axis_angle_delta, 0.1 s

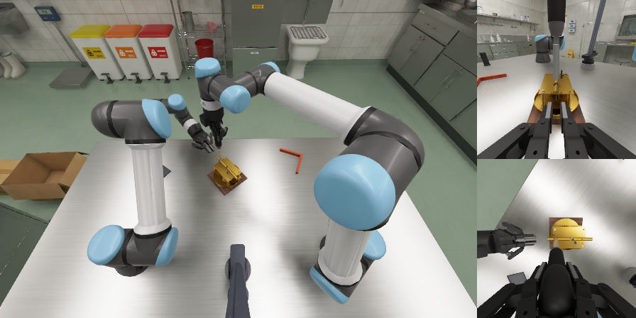R 464 81 293, 0 -1 -100, -78 -63 0, 35. L 540 141 109, -76 -62 -21, -63 78 0, 12. Camera -86 -1 856, 60 -1 -80, -2 -100 0

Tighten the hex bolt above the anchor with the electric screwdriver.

right position: -0.1 0.0 -0.2; rotation: 0.63 -0.77 0.07 0.2; gripper: 2.5
left position: 0.0 0.0 0.0; rotation: 0.58 -0.76 0.29 0.1
